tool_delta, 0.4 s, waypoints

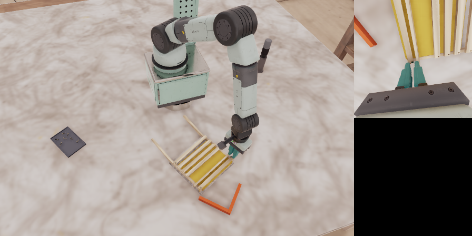R 238 950 566, -2 100 0, -68 -1 74, 11. Camera 1010, 0 78 62, 100 0 0

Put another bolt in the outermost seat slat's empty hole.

R499500480500500500504
